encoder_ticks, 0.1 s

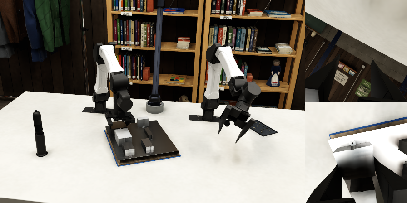R joints 32 19 98 64 91 6, 317 -138 52, -1 -2 -100, -43 90 -1, 74. L joints -23 3 119 4 50 -2, 483 365 134, 82 -34 -45, 19 92 -34, 75. Camera 1689 208 791, -91 -12 -40, -14 99 2
2409,2265,3166,2771,3080,2122,74,1783,2081,3400,2095,2619,2023,75

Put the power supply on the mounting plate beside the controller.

2409,2265,3166,2771,3080,2122,68,1741,2085,3394,2134,2647,2047,75
